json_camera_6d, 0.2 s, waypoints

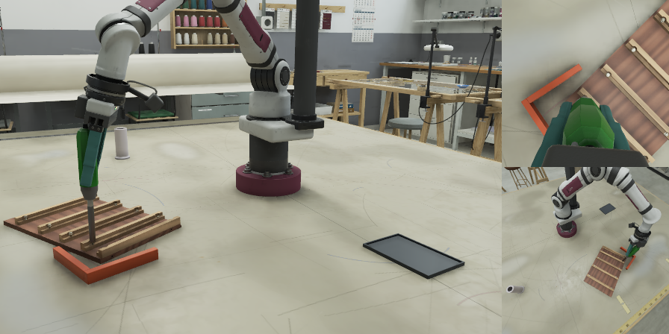R -280 15 830, -27 94 23, -9 -26 96, 29. Camera 379, 0 -97 -26
{"arm": {"position": [-0.280, 0.015, 0.830], "rotation": [-0.959, -0.235, -0.159, -0.095, -0.264, 0.960], "gripper": 0.029}}

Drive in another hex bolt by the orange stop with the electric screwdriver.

{"arm": {"position": [-0.282, 0.014, 0.830], "rotation": [-0.959, -0.235, -0.158, -0.096, -0.255, 0.962], "gripper": 0.000}}
